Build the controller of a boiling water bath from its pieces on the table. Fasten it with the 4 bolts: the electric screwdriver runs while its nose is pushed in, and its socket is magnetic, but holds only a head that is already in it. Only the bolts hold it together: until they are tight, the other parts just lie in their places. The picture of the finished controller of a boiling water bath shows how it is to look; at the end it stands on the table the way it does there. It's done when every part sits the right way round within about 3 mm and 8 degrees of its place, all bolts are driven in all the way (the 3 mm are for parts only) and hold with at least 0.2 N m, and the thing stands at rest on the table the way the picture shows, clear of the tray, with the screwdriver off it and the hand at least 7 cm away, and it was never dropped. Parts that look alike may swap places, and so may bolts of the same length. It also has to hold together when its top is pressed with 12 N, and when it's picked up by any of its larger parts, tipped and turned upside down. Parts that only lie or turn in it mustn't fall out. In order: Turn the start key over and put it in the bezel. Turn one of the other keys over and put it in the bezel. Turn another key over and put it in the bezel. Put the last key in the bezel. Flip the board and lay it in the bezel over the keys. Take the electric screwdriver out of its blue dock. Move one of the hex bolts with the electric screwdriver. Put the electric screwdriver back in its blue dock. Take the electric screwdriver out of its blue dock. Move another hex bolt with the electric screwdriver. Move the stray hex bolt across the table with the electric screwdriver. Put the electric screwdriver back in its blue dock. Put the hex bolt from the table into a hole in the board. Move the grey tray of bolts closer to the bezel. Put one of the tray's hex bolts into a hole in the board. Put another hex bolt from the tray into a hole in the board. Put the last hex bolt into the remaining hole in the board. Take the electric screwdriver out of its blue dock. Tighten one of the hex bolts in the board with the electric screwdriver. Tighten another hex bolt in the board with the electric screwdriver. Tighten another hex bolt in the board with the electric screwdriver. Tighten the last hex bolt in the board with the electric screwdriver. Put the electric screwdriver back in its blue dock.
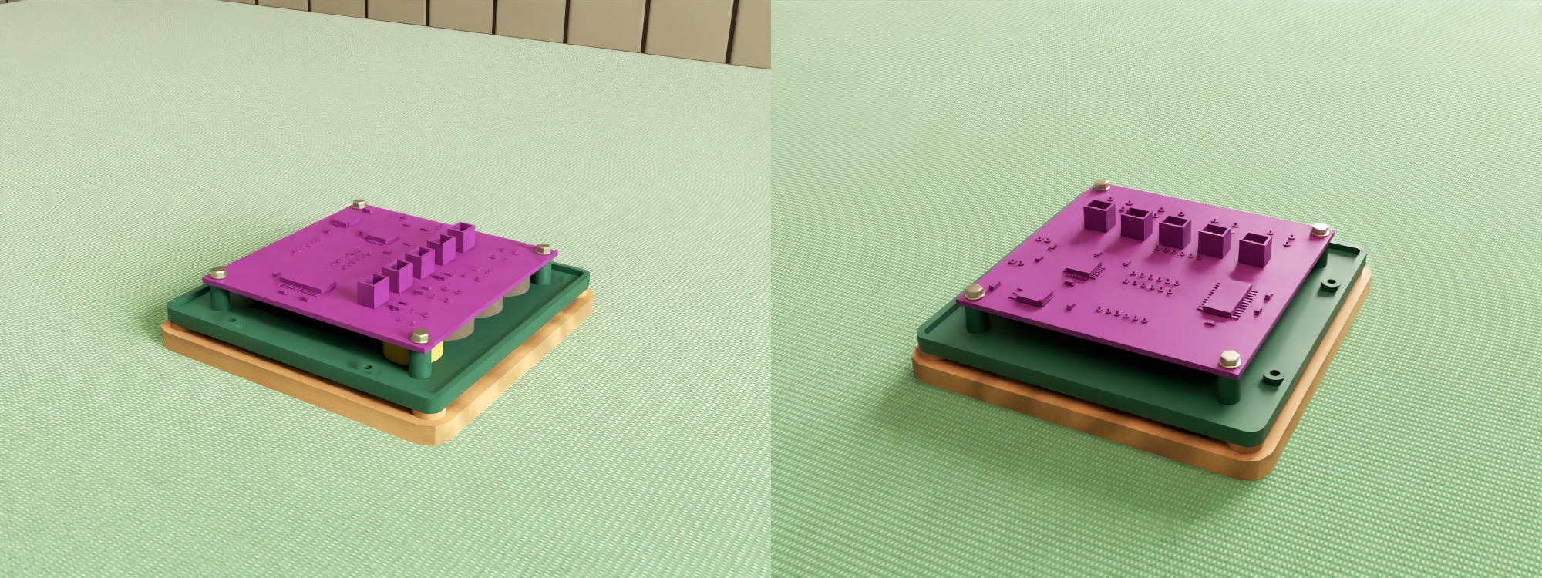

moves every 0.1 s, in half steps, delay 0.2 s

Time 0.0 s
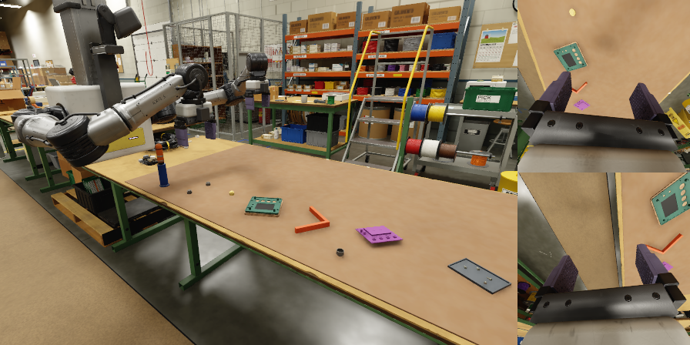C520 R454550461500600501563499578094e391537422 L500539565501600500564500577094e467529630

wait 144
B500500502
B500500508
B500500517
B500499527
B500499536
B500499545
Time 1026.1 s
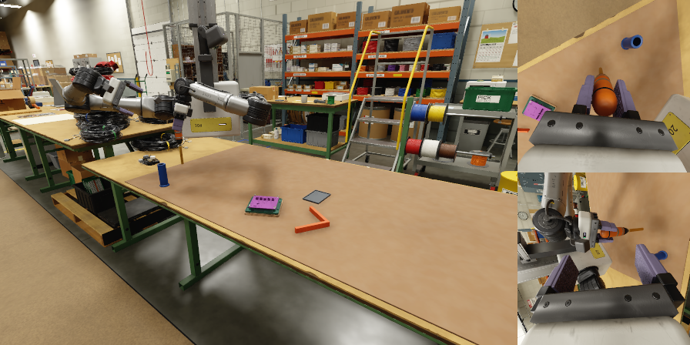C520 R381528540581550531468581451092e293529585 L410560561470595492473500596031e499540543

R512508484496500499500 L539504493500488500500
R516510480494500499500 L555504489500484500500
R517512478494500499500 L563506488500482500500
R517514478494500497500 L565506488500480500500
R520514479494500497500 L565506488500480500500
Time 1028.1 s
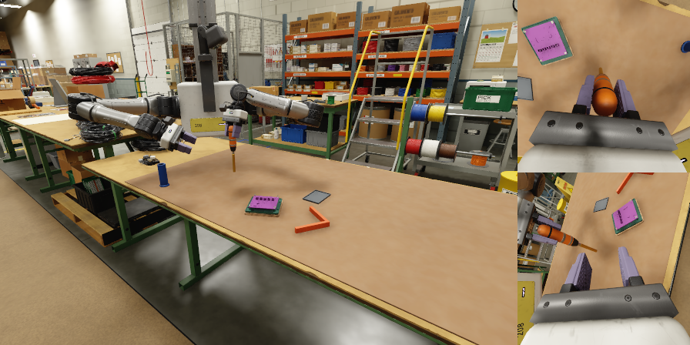C520 R441572521590544500478544413045e324532546 L475567549481595474418500558031e561548570

R587564485477502493492 L565506490500480500500
R587564485477502493500 L565506490500480500500
R587564483475502493492 L565504488500482500500
R587562483475502493500 L565504488500482500500
R587562483475502491492 L565506490500480500500
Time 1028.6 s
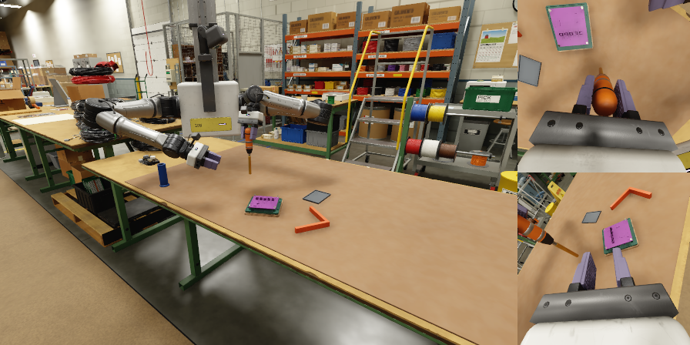C520 R468591516593536489480523405022e349538532 L494569546487595471409500540031e573549584

R587562485475502491500 L565508490500480500500
R583564486477502493494 L563508490498480500500
R581562484477502495500 L563506488498480500500
R567558488479502495500 L559504489500482498500
R539544493 L547504492500486498500
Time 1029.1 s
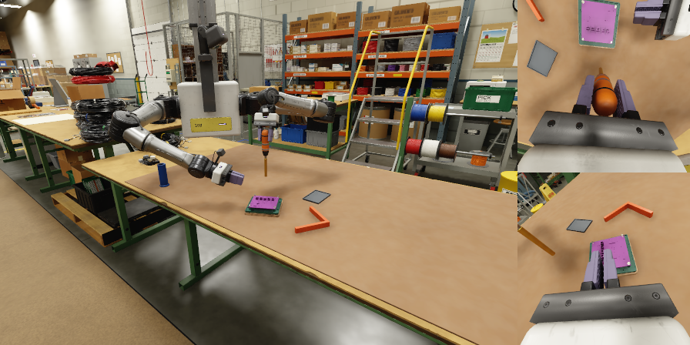C520 R488606513595526482480504402005e374553528 L510572543492595469403500524031e581550599

R513532494 L530504494500490500500
L512500497
R500504498
hold
hold
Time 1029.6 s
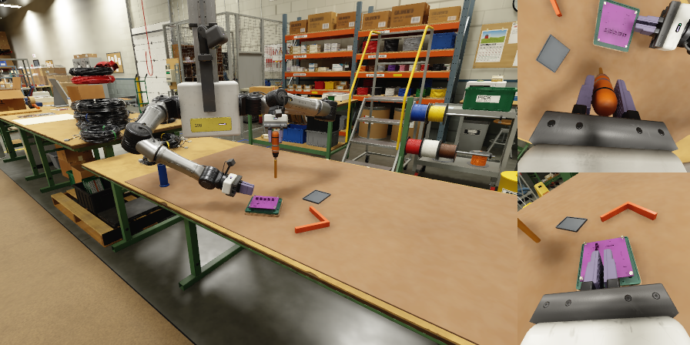C520 R493613512595524480480500402005e379561529 L517572542495595468401500517031e583549604

hold
hold
hold
hold
hold
hold
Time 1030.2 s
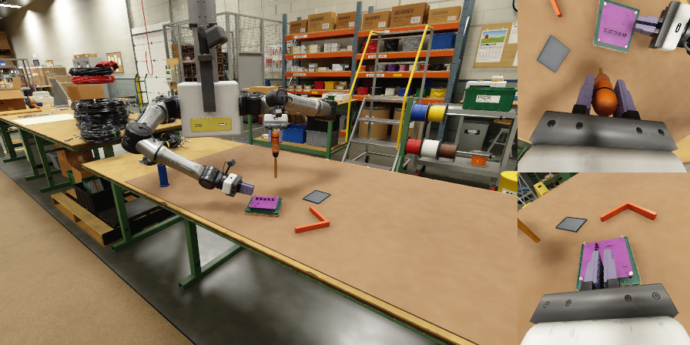C520 R494613512595524480480500402005e379561529 L517572542495595468401500517031e583549604

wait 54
R504502498
R514510496
R524518495498500500495
R530526494
R528528495
R516524496
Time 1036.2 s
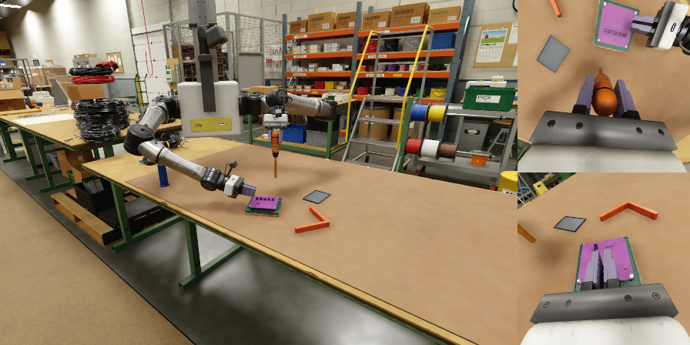C520 R497616511595524480480499402005e383566530 L517572542495595468401500517031e583549604

R506516499
hold
hold
hold
hold
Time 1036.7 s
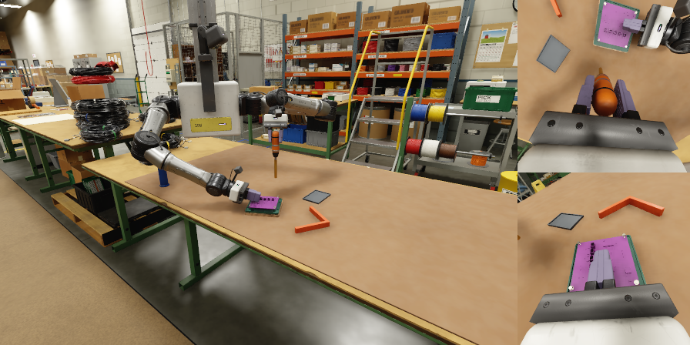C520 R500620511595524480480499402000e385570531 L517572542495595468401500517031e583549604

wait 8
R500502500
R500504500
hold
R500502500
R500504500
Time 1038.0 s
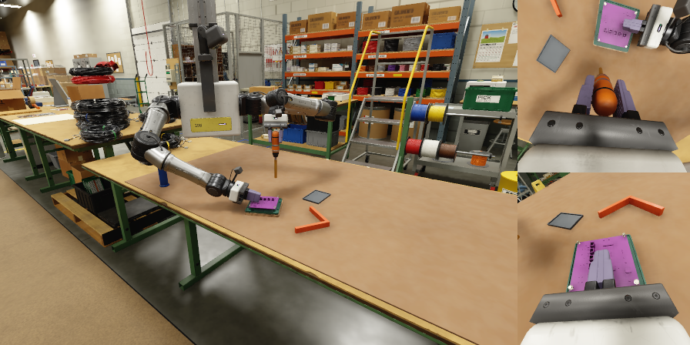C520 R500621511595524480480499402000e385570531 L517572542495595468401500517031e583549604

hold
R500504500
R500506500
hold
hold
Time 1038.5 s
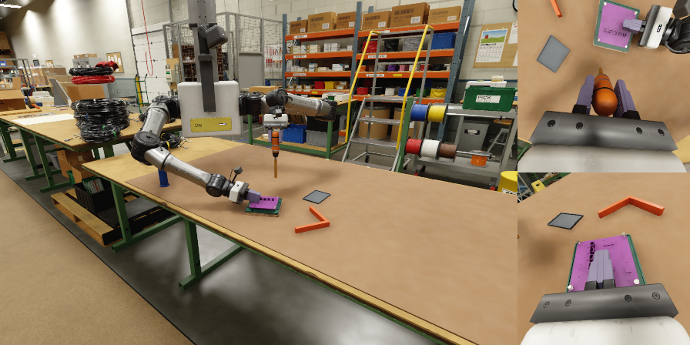C520 R500621511595524480480499402000e385571532 L517572542495595468401500517031e583549604

hold
hold
hold
Re476558519
hold
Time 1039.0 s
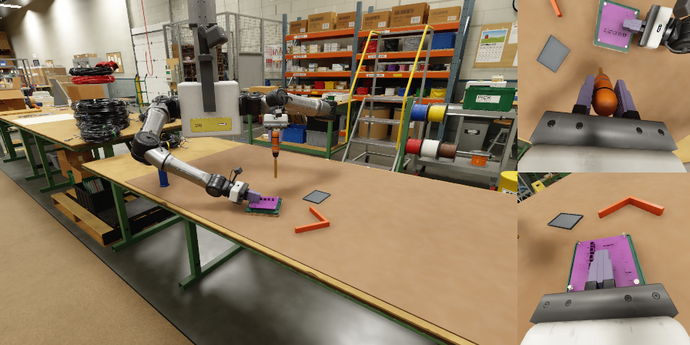C520 R500621511595524480480499402000e385571532 L517572542495595468401500517031e583549604

hold
hold
hold
hold
hold
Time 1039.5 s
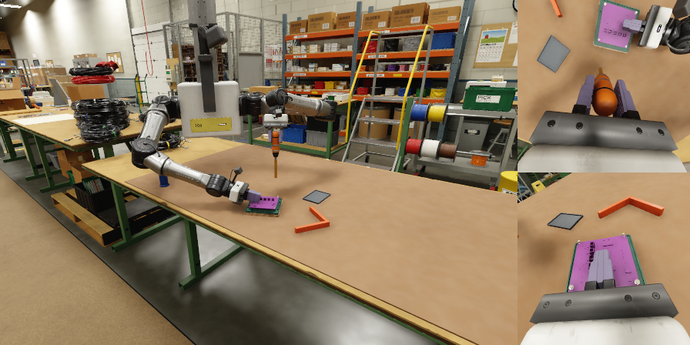C520 R500621511595523480480499402000e382578534 L517572542495595468401500517031e583550604

hold
hold
hold
hold
hold
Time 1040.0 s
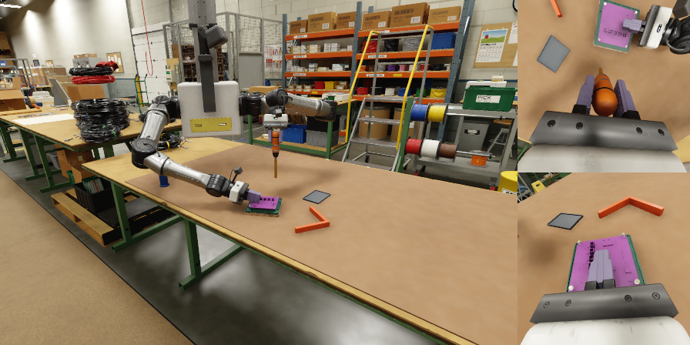C520 R500621511595523480480499402000e382578534 L517572542495595468401500517031e583550604

hold
hold
hold
hold
hold
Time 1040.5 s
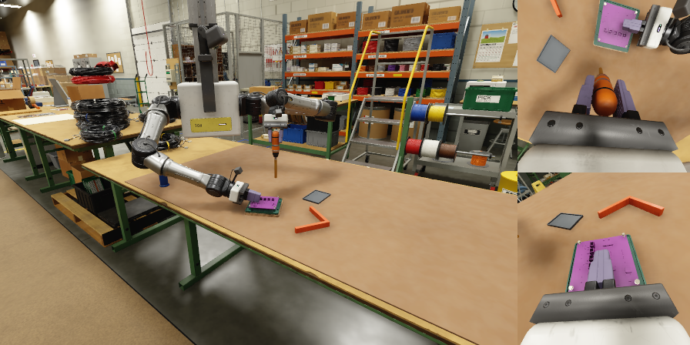C520 R500621511595523480480499402000e382578534 L517572542495595468401500517031e583550604

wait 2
L494500501
L471502496
L444506487
L418508476
L407510469e446510404
L428514457
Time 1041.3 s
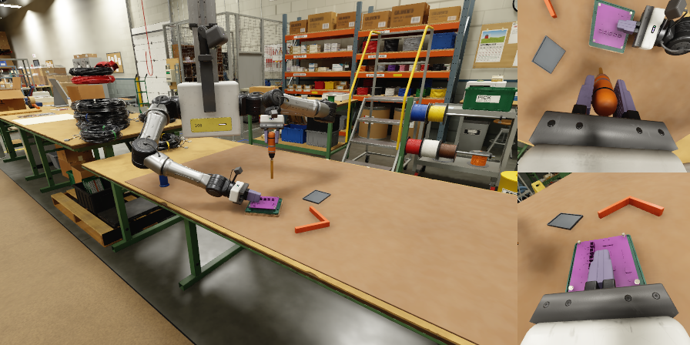C520 R500621511595523480479499402000e382578534 L509573540495595468401500517031e578552592

L457514449
L480512454
L492510465
L498504482
hold
